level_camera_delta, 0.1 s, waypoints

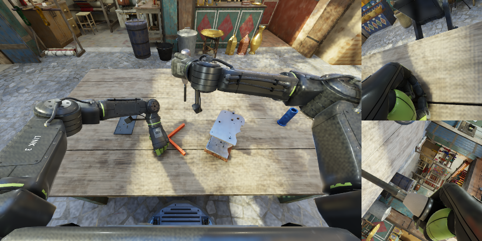R 31 255 485, 35 30 88, -94 9 34, 0, tips 15 42 122, 21 48 124, 4 46 122, -12 47 122, -27 89 109. L -119 579 287, -11 99 -12, -47 5 88, 0, tips 18 -37 106, 19 -56 108, 6 -43 74, -10 -40 66, -22 -39 60. Base. Head 0 50. Camera 575, 0 77 64, 100 0 0

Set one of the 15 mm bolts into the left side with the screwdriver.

R500499500500501500500t508523490i497476486m500498499r500500500l500500500 L500503499500500500501t499496500i501505500m500500500r500500500l500500500 B500500500 E502500
